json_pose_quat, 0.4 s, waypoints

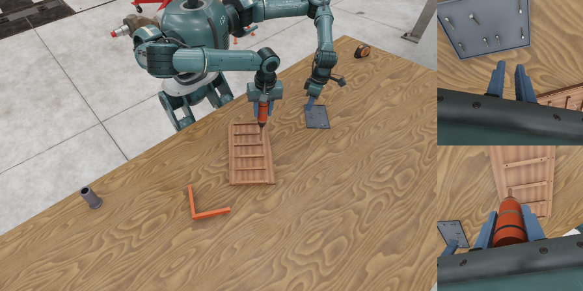R 445 -28 197, 0 0 -100, -57 -82 0, 36. L 463 235 80, 0 -16 -99, 39 -91 14, 17. Base. Camera 920 -545 851, -54 36 -76, 62 78 -7
{"right": {"position": [0.445, -0.028, 0.197], "rotation": [0.001, 0.954, -0.298, 0.001], "gripper": 0.036}, "left": {"position": [0.463, 0.235, 0.080], "rotation": [0.077, 0.977, 0.199, -0.015], "gripper": 0.017}, "base": [0.000, 0.000, 0.000]}

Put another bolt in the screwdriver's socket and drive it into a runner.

{"right": {"position": [0.444, -0.028, 0.198], "rotation": [0.001, 0.954, -0.300, 0.001], "gripper": 0.000}, "left": {"position": [0.467, 0.251, 0.060], "rotation": [0.008, 0.931, 0.364, -0.004]}}
